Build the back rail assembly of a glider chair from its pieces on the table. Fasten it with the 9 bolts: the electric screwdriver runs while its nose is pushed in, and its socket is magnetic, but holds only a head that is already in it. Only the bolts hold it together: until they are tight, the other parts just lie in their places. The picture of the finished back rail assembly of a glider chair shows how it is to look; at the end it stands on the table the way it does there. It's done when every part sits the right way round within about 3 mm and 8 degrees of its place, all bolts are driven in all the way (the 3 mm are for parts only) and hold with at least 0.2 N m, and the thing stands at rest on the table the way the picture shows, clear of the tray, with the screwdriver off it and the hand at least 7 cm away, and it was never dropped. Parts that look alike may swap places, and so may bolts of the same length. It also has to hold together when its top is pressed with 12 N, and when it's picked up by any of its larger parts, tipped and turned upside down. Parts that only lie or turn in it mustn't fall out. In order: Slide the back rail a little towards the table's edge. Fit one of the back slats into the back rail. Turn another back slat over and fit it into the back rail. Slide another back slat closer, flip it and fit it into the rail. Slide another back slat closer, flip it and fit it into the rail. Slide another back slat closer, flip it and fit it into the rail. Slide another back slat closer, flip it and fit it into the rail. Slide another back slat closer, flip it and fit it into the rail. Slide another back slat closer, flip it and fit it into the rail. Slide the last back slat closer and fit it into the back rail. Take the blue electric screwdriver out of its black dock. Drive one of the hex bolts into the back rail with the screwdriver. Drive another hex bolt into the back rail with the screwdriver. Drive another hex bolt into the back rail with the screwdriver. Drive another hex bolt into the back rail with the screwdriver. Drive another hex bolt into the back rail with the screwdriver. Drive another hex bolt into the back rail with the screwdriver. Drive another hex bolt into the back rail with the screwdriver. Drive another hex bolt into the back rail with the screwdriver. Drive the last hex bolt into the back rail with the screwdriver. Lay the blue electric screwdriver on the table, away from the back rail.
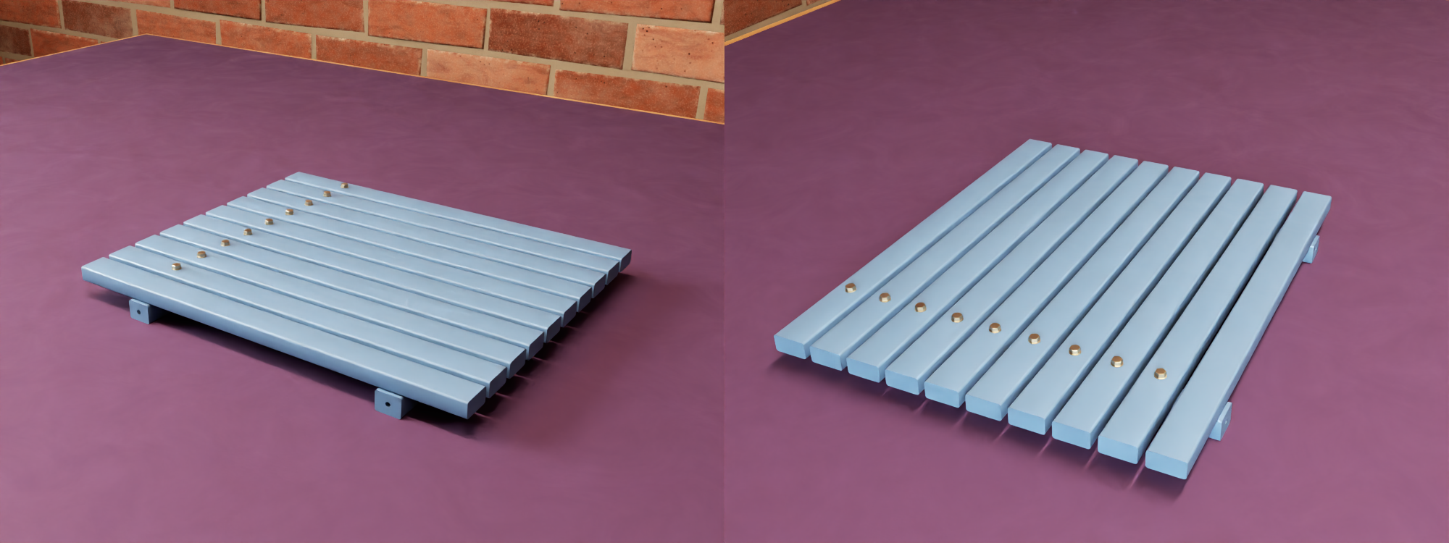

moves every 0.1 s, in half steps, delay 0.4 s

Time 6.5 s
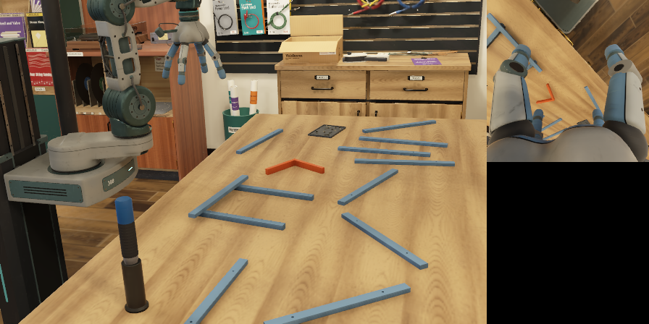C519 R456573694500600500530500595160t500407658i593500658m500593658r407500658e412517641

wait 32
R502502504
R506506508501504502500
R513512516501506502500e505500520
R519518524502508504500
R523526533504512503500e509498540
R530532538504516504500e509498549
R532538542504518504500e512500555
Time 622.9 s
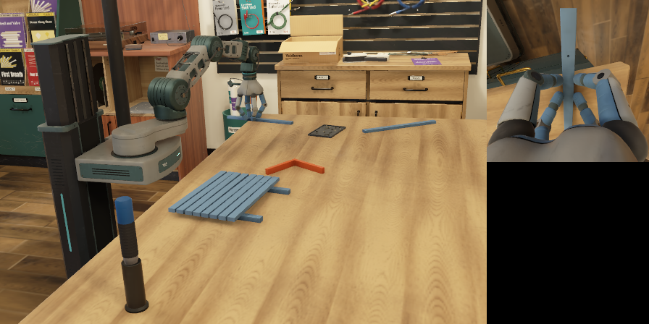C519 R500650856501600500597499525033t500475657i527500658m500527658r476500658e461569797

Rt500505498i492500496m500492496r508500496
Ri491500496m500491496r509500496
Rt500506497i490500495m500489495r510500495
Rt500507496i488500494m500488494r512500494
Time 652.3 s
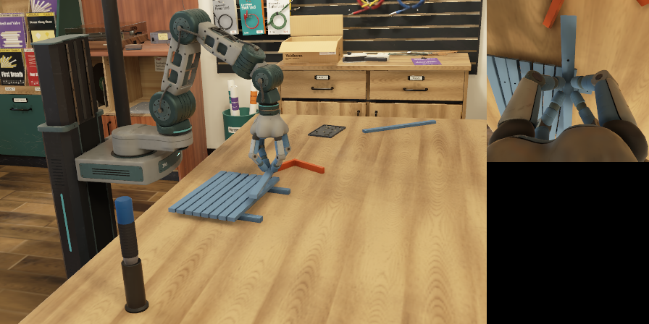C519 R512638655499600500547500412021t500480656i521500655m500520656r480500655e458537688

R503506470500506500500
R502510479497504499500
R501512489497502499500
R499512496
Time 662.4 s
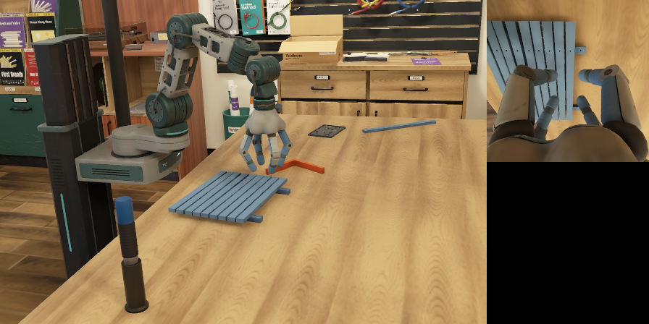C519 R508627634500600500534500406057t500462657i538500657m500538657r462500657e456539679

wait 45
R502500506
R509502516499504498500
R518502530501506496500
R524500545502508493500
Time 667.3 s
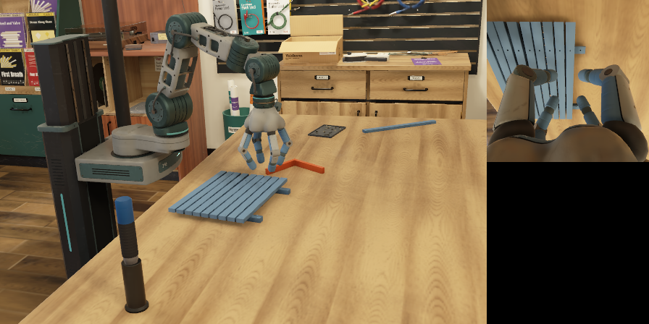C519 R508627634500600500534500406058t500462657i538500657m500538657r461500657e456539679

R531498557503508491500t500499500
R538500574505510488500
R545502582506514486500
R548504588506514486500
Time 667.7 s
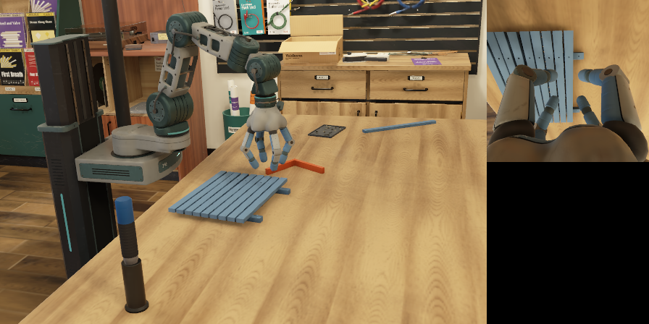C519 R510627639502600500531500405058t500462657i538500657m500539657r461500657e456538681

R549502589506514486500
R550502591508514485500
R550502591508514485500i501500500m500501500r499500500
R550502591508514487500
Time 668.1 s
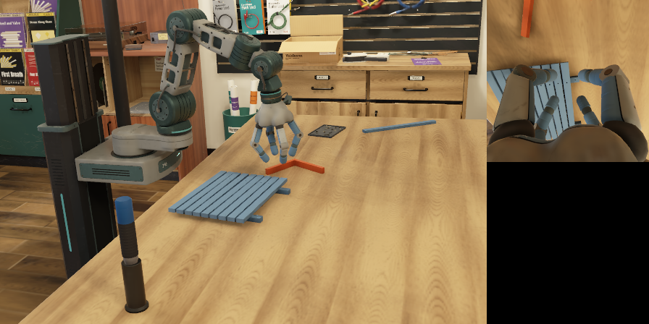C519 R519627655511599503523500403059t500461657i539500657m500539657r461500657e455537688

R550502593508514487500
R548502594508514485500
R548500592508514485500t500499500
R548500592510514486500
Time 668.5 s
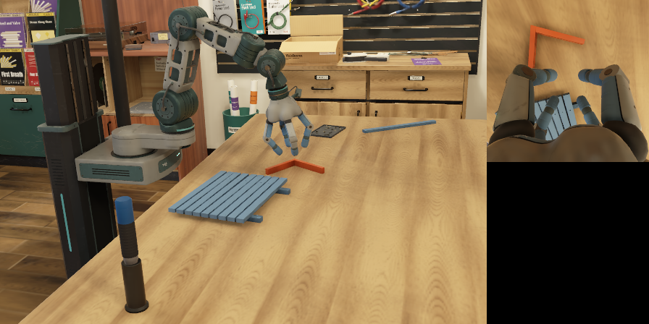C519 R530628674521598506513503401059t500461657i539500657m500539657r461500657e456536696

R550502591510514486500
R548502592510512486500
R548502592510512486500i501500500m500501500r499500500
R548502592510514486500
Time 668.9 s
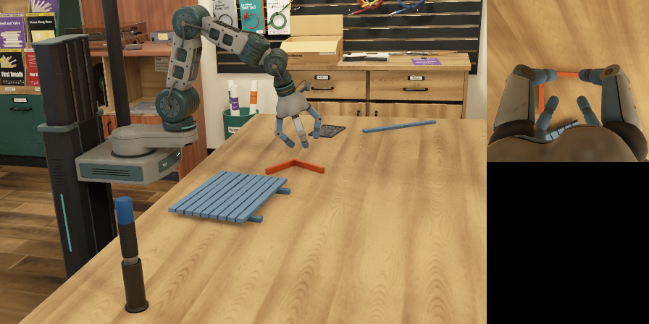C519 R540628694531595509502508400060t500460657i539500657m500539657r461500657e457535705

R550502591510514486500
R550502591510512486500
R549504589510512486500
R549504589510512486500
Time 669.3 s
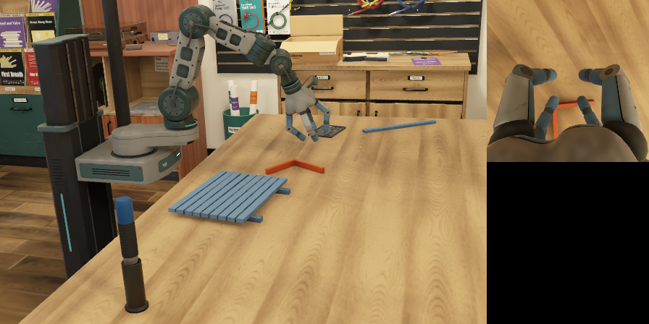C519 R551629713541591512494516402061t500460657i540500657m500540658r460500658e461536712

R550502591512512486500t500499500
R548502592513512488500
R547502590513512488500
R550504591512512486500
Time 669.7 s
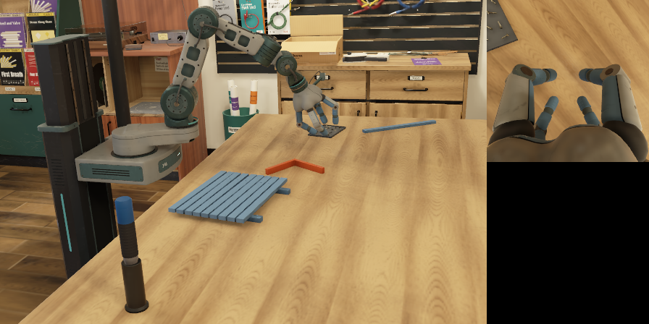C519 R562629732550585515486525404061t500460657i540500658m500540658r460500658e466538721

R551504591512512486500
R550502591513510488500
R549502589513510488500i501500500m500501500r499500500
R552504586513510488500
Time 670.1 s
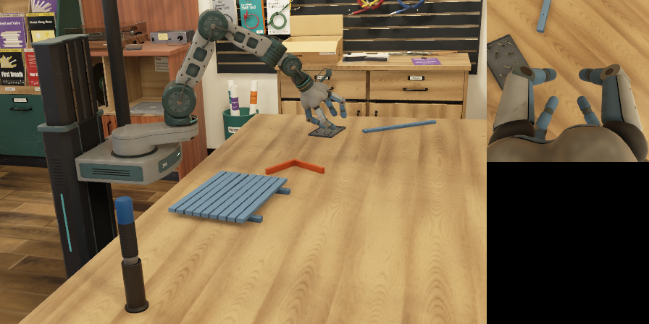C519 R572630752559579517480535408062t500459658i540500658m500540658r460500658e472541730

R555508581513510488500
R554510567510508486500
R556512552508504487500
R558516538507502487500
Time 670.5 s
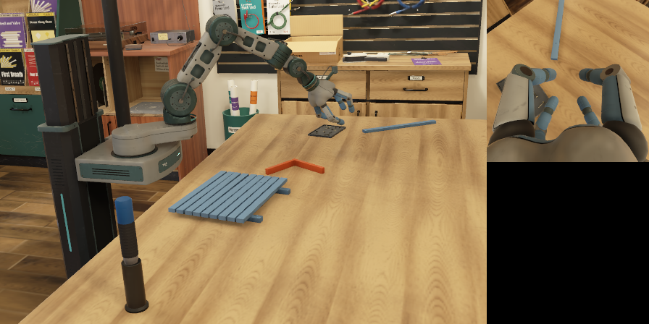C519 R583630771566572520477545414063t500459658i541500658m500541658r459500658e478546741

R561518529505502488500
R563520522503502489500
R560520517503500489500
R554518510503500491500
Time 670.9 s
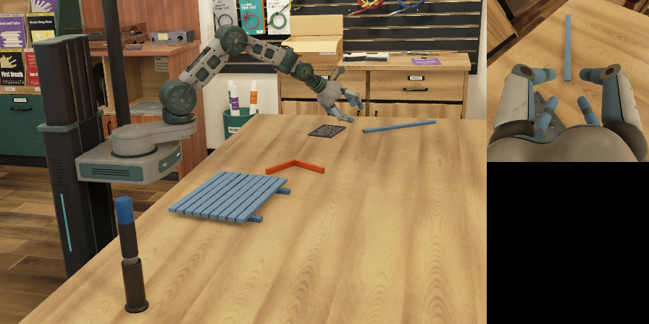C519 R595632785573565522477553419063t500459658i541500658m500541658r459500658e485556750

R544514507502500493500
R535510504500500494500
R526508502500500494500
R520506502
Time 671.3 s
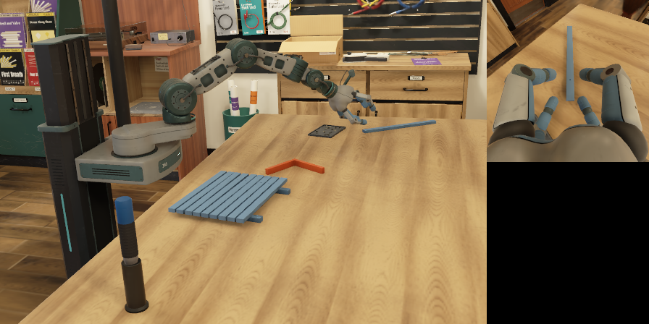C519 R607636790578559523480557420063t500459658i541500658m500541658r459500658e493568754

R513504502501500497500
R509502501
R506502500
hold
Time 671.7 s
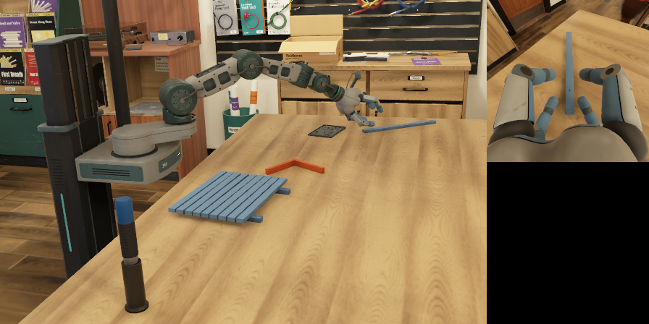C519 R614638792580556523482558421063t500459658i541500658m500541658r459500658e497578755

hold
hold
hold
hold
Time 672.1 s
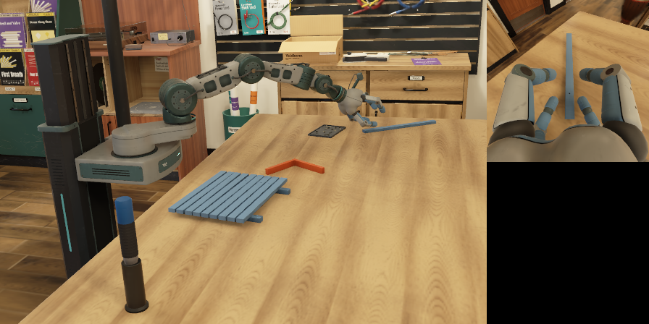C519 R616639792580555523482559421063t500459658i541500658m500541658r459500658e498582755

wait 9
R499500498
R496508495
R493518492499500498500
R494522494
R496520495
R499518498
R499518498t500505500i495500500m500495500r505500500
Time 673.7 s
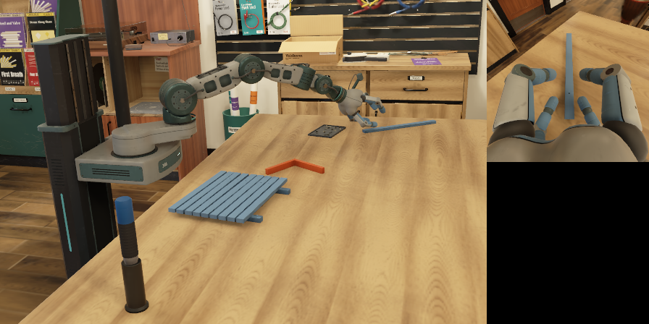C519 R616639792580555523482559421063t500459658i541500658m500541658r459500658e498582755

R497516499
R496512499t500510500i489500500m500489500r511500500
R496510499t500503499i496500499m500496499r504500499
R496510499t500506498i491500497m500491497r509500497
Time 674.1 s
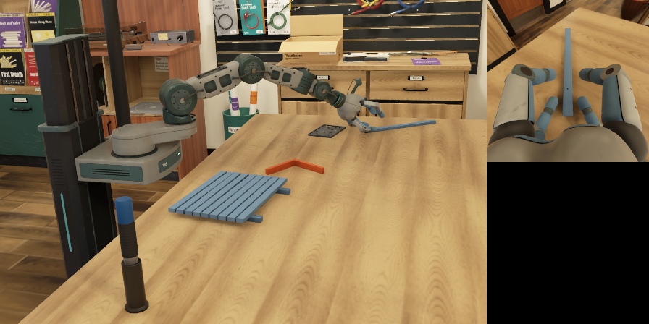C519 R615644791581555523483559421063t500459658i541500658m500541658r459500658e498582754

R495510497t500508497i488500496m500488496r512500496
R495512497i488500497m500488497
Rt500506499i492500498m500492498
Rr505500498
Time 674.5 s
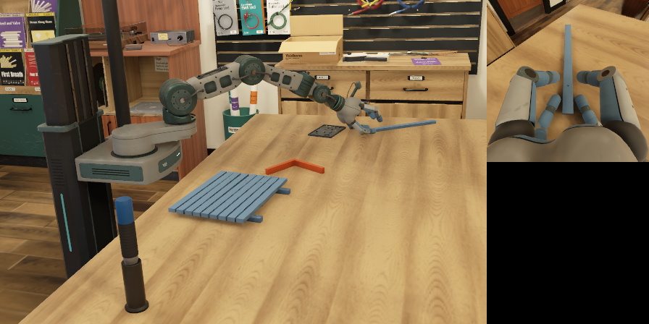C519 R614647791581555523483559421047t500467657i533500657m500533657r467500657e499583754

Ri498500499
Rr505500498
hold
hold
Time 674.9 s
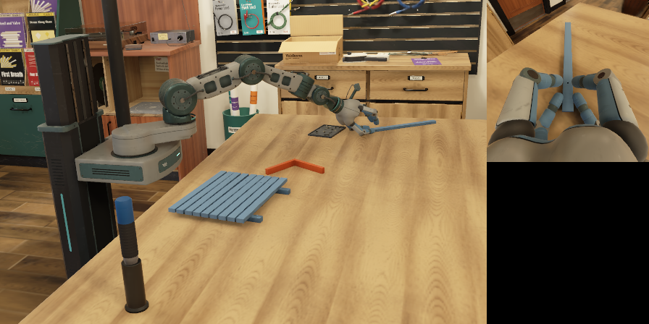C519 R613648791581554523483559421032t500475655i522500654m500525655r475500655e499583754

hold
R497502497t500506497i491500496m500485493r514500494
R493502490501500502500t500514493i480500489m500474486r526500486
R490502480t500516491i477500486m500470482r529500483
R487500473499500503500t500511494i484500490r529500483
R486500469499498504500t500504498i493500496
R485500467499498504500m500472483
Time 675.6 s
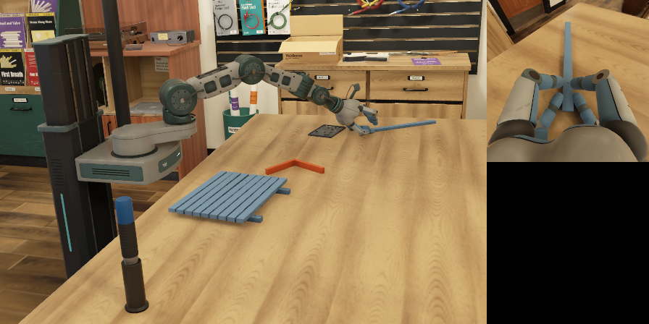C519 R613648790581555523483559421027t500479653i517500652m500524655r476500655e499582754

R484500467
R482500470497500503500
R481502466497500505500i494500496
R477502459498498507500
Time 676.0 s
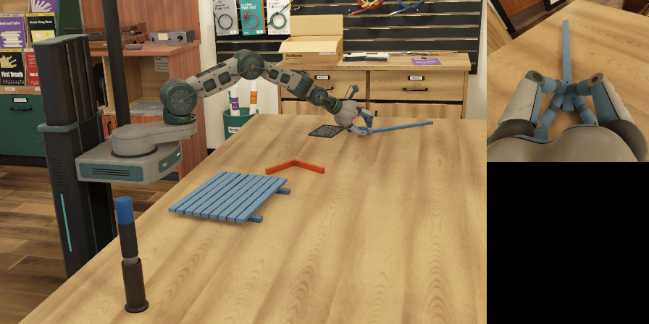C519 R610648785579556524482559421017t500487649i505500645m500523654r476500654e498578751

R472500450498498507500
R465500442498498507500
R459502437498498507500
R452502435499498509500t500508497i490500495m500468482r532500482
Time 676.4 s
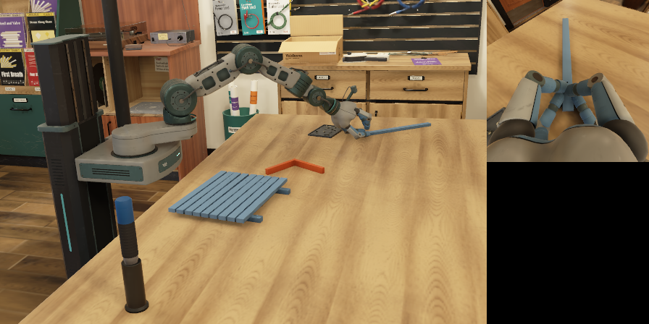C519 R606648778578558524481557420017t500487649i505500646m500523654r477500654e497572748

R448504435497498509500r531500482
R444504436497498509500t500509496i490500494m500469481r531500482
R437508440497496511500
R435508447497496509500
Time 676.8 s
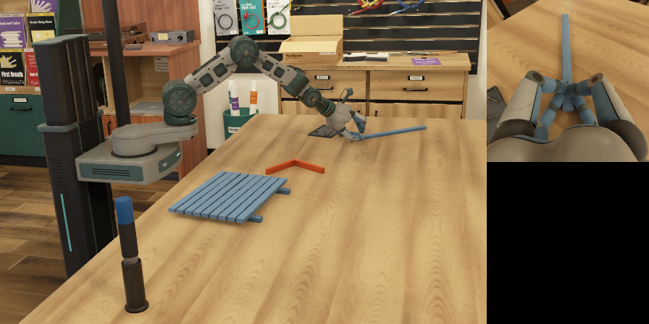C519 R599648766575562524480555419017t500487649i505500646m500523654r477500654e495564740

R429510449495498512500
R428510451495498512500m500471482r529500482
R425510454495496512500t500508496i491500494
R420510458497496511500
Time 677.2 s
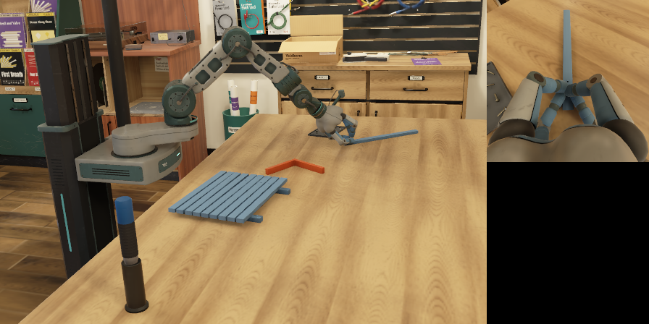C519 R587647754571566525479553418013t500488650i504500646m500520655r480500654e490556731

R420510464497498511500i492500494m500472482r528500482
R426512471497498511500t500507496r528500483
R437512478497498509500i493500495m500473483r527500483
R446512481497498509500
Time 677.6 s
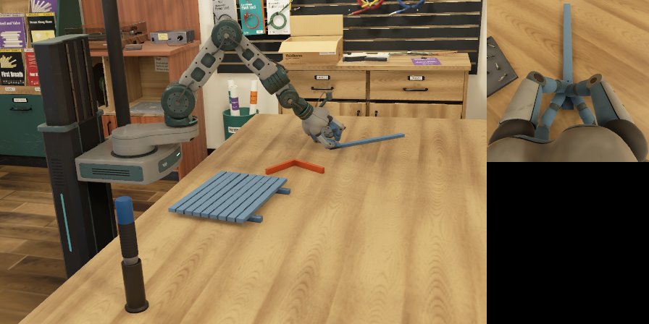C519 R572647745567570524478550416013t500488650i504500646m500520655r480500655e483548725

R453512485r526500484
R463512489498498507500m500474484
R468512491t500506496
R475512493498498507500
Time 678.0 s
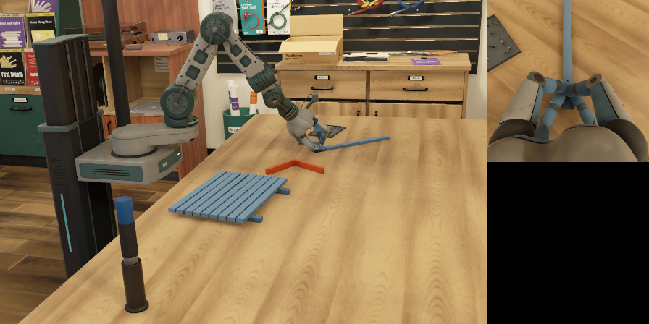C519 R558648739563574524477547415013t500488651i504500647m500520655r480500654e475542721

R482512495
R484512497
R487510498t500504498i496500498m500477487r523500487
R491504499t500496502i507500504m500489494r511500494
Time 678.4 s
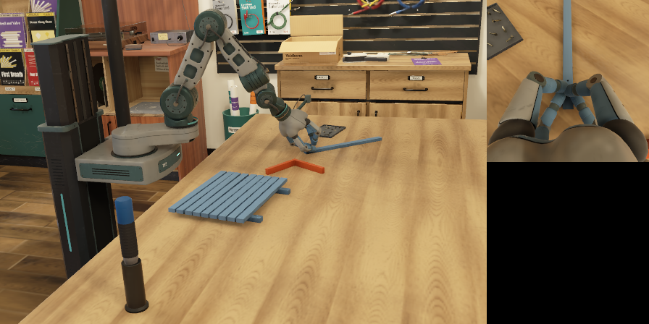C519 R552648737562575524477546414014t500488651i504500647m500520655r480500654e471540719

R496500501t500483506i524500509m500507501r493500501
R501498502t500480506i529500510m500513503r487500503
R505494503501500502500t500480504i528500507m500519503r481500503
R508488504t500489502i517500504m500520503r482500503
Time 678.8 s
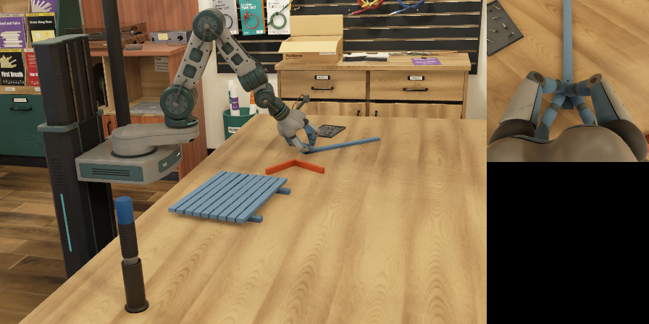C519 R550648736561576524477546414014t500487651i504500647m500520655r480500654e470539719

R506480505t500494501i509500501m500512501r490500501
R503474501m500503500r497500500
R503470501i502500500
R503470501498498501500t500499500
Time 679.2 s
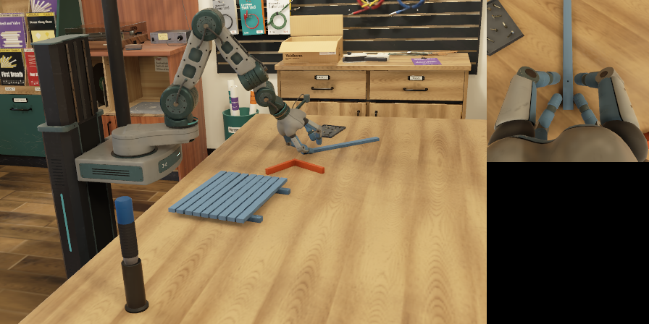C519 R550647736560577523476545414048t500466657i532500657m500533657r467500657e469539719

R503472501492492500500
R504474501485482498500m500499500
R507480502475470500500
R511492503468460499500
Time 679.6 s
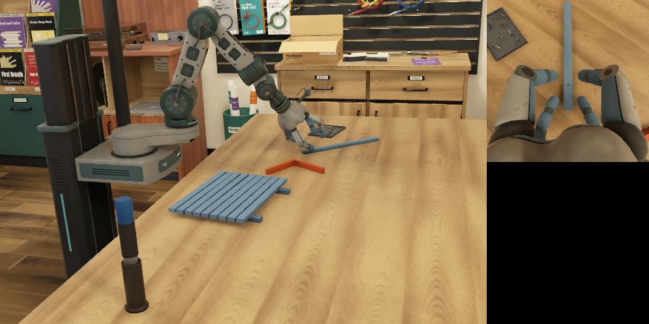C519 R551641737559577523476545414058t500462658i538500657m500540658r461500657e465537720

R513498507464452499500
R514502504460448500500
R512500505460446500500
R512500505463444501500
